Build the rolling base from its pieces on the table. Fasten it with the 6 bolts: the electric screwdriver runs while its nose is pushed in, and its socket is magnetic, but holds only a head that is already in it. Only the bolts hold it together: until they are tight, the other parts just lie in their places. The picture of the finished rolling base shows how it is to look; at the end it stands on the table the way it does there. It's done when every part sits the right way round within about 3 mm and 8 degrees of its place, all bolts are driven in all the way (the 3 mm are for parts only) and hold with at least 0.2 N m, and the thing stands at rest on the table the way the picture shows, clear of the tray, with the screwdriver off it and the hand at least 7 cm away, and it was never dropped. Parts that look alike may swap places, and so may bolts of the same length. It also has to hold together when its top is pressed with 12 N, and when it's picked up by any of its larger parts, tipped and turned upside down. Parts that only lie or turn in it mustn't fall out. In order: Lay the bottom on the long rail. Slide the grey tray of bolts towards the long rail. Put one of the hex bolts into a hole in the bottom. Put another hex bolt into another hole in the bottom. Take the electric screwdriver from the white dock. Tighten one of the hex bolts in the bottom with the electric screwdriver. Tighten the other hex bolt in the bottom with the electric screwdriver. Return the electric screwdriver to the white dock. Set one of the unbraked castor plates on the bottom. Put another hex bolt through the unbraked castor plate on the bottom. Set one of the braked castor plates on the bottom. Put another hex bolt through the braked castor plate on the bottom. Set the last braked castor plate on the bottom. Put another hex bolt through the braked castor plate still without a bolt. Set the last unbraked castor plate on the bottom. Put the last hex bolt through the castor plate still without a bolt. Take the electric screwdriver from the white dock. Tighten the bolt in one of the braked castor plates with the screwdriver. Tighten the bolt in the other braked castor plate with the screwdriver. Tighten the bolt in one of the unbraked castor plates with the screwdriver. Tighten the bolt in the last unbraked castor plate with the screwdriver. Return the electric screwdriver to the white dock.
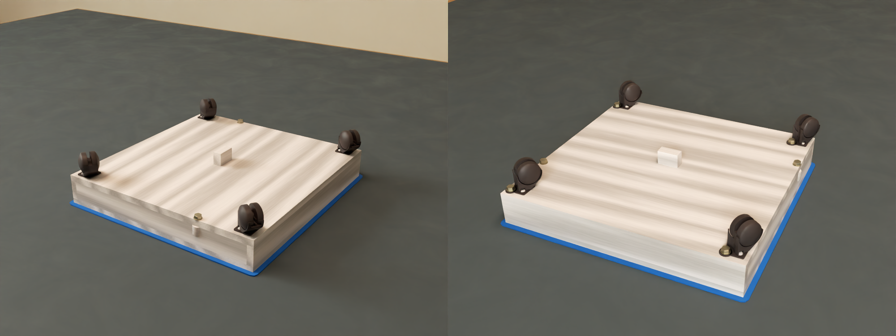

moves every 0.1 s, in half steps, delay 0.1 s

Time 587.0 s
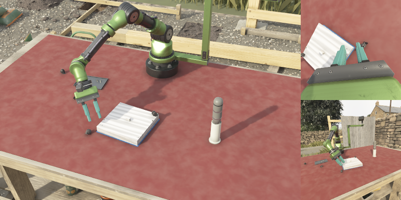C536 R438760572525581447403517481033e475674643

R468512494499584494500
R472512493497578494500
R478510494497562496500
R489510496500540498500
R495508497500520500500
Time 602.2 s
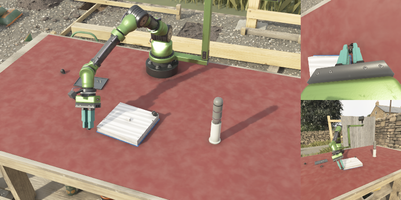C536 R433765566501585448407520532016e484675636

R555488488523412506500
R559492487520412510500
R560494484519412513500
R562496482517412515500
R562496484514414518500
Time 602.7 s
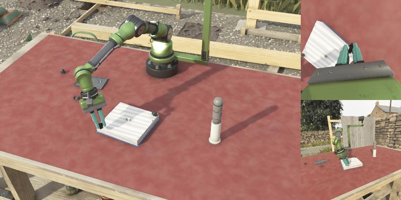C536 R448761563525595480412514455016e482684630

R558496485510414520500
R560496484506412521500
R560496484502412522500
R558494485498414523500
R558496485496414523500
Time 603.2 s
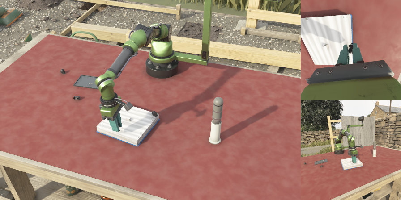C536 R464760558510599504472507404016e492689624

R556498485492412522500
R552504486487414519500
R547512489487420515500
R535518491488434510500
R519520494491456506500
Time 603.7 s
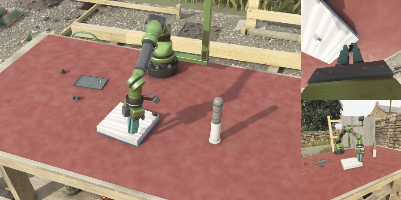C536 R480762554488599493556501417016e505677629

R510516498494476503500
hold
R500502500
R500500500500500500500
hold
hold
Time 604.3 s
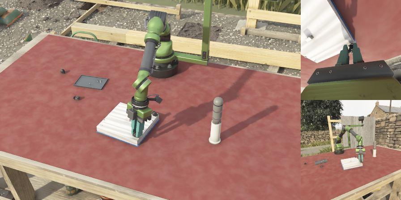C536 R482764553488598487569499428016e505676629

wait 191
R498502500
R498504498498500502500
R498504498
R498504500499502504500
R498504500
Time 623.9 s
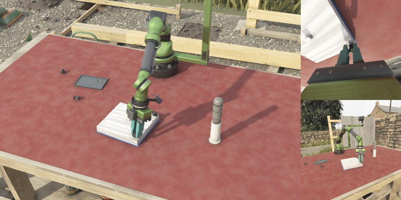C536 R481765553486598486569500428016e506676629

R500502498496502503500
R500502498496502503500
R500504500
R500504500
R500504500
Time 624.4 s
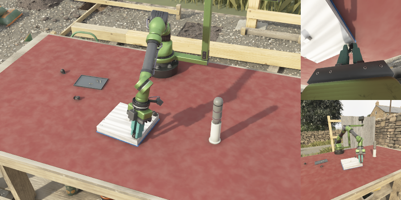C536 R481766553484597485568500426016e507676629

R500504500
R500504500
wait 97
R500502500500500500514
R500502500500500500508
hold
hold
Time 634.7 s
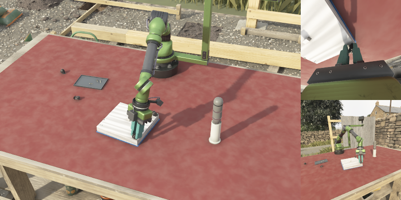C536 R481767553484597485568500426016e507676629

hold
hold
hold
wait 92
R500494500
R500484502500500500504
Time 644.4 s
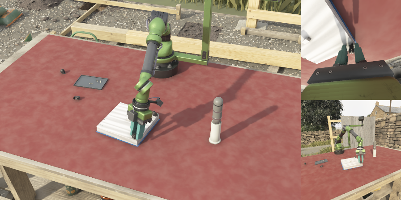C536 R481767553484597485568500426024e507676629

R501468508502504500500
R501456518506508497500
R486460543510520488500
R465474572515534481500
R453492586514538477500
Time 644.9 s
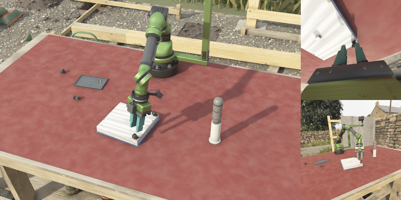C536 R480758558487599490562500421028e506671633

R450504589514538475500
R452512591514538475500
R456516592512538475500
R460514591507536474500
R462514589507536474500
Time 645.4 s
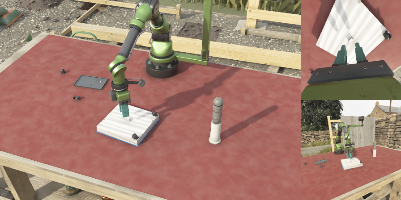C536 R468759583509600502529500404028e495665641

R466514588505538473500
R468512590503540473500
R468510590501540473500
R468512588499540472500
R465510586496540470500
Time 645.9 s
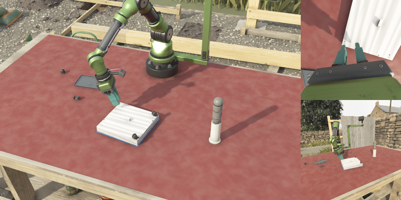C536 R458763608535594497492500400028e484662651

R465506586494540471500
R465506586491540473500
R464506586489540474500
R461504585487540474500
R461502585485540474500
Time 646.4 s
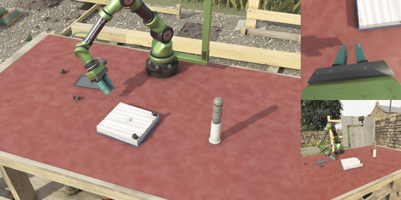C536 R449765632553580472454499411028e470663663

R461500583483540477500
R459500583482540479500
R457500584482538479500e449534554
R457500582480538479500e449544544
R456502578476540482500e450550538
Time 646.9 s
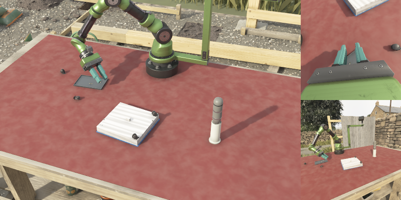C536 R437765656552560439424500435028e455669679

R457504573475542486500e453556540
R468508545478536490500e462550528
R478512512482526491500e473540509
R489510498491514496500
R498504498498506498500
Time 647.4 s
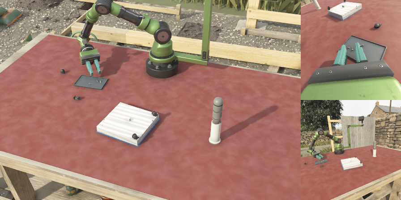C536 R428767671533539414406500465028e444683687

R500500500
R500500500500500500500
hold
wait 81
R501504496500500500484
R506512489e496514476
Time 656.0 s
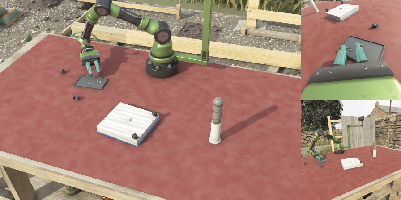C536 R427767671530538412406500467028e443684687

R509518484e493520465
R508518486
R506514489e496516478
R506510489
R503508493e499510482
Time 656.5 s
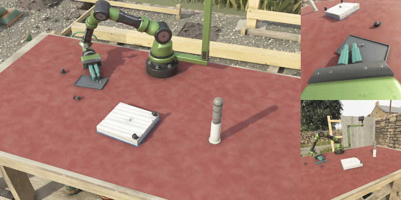C536 R429771667530537412406500467012e442688681

R502504498
hold
hold
R500502500500500500488
hold
hold
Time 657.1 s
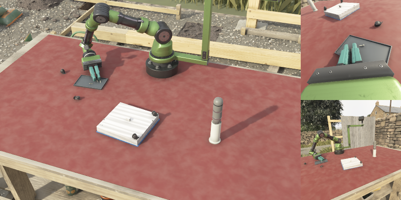C536 R429772666530537412406500467012e442689679

hold
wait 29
R500494502
R502484498502498502500
R508466478511488506500
R514456455520476508500
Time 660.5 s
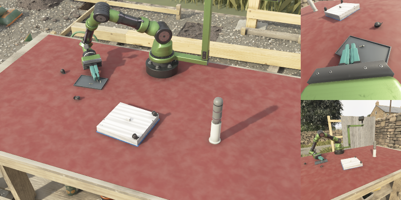C536 R430770666531538413406499467006e442687678

R521464431523470512500
R529478415523468514500
R531488408523468516500
R533492408521468516500e580480416
R535492408519470517500
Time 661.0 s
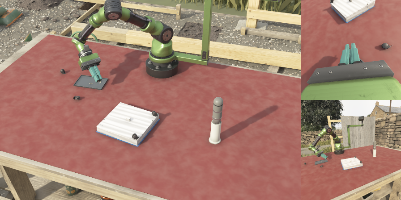C536 R436762646546559434418499442006e460675656

R538492409520470519500
R538492409518470521500
R540494409516470521500
R542496411514470522500
R542494413512470522500e580506462
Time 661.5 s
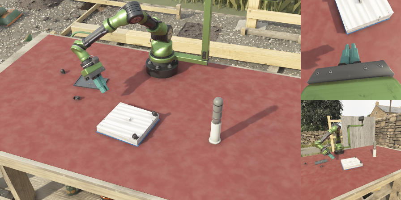C536 R446760621549578461439498421006e483672639

R543494414511470524500
R543496414511470524500
R543496414511470524500
R547496414509470527500
R549498413505468528500
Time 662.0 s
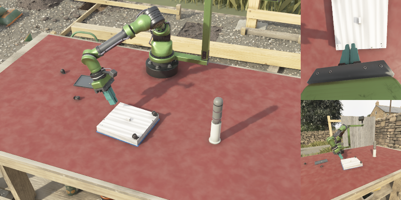C536 R458759596537592484465498406006e503675631

R549498415503468528500
R551498417504468530500e560530482
R551498417502468530500
R554498419498466531500
R556500422496464531500
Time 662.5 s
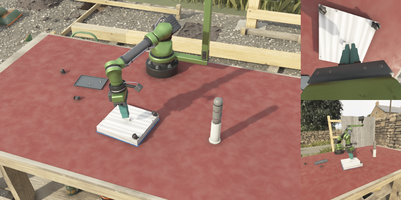C536 R472758573513599497497498400006e519682626

R557506426494462534500
R553514435492462534500
R536522456493470526500e549530501
R517526481495480517500
R505518495495490507500
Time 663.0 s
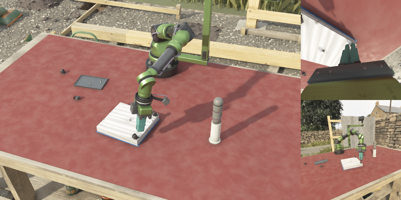C536 R486761554484598492531497405006e534690625

R502506498
R500500500500500500500
hold
R500500500
hold
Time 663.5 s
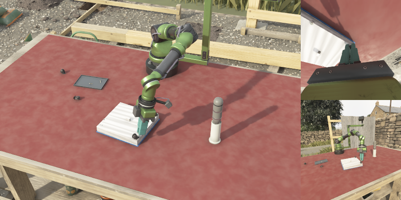C536 R486763553481598489535497406006e536691625

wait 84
R500502500
R498506500
R498510500
R498512502
R498510502
